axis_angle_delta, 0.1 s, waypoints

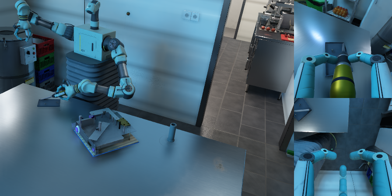R 356 -370 348, 0 0 -100, -34 -94 0, 36, tips 0 -26 133, 23 13 133, -22 13 133. L 447 24 69, 33 -83 -45, -54 -56 63, 28, tips 0 22 132, 17 -12 131, -23 -6 131. Base. Camera 1734 1353 1025, -80 -39 -46, -49 86 11

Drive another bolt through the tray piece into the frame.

right position: 0.0 0.0 0.0; rotation: -0.40 0.81 -0.43 0.3; gripper: 3.7; thumb: 0.0 -0.1 0.0; index: 0.1 0.0 0.0; middle: 0.1 -0.1 -0.1
left position: 0.0 0.1 0.1; rotation: -0.98 0.01 -0.18 0.5; gripper: 1.3; thumb: 0.0 -1.5 -0.9; index: -2.1 1.3 -1.7; middle: 2.2 0.9 -1.6
base: 0.0 0.1 0.0
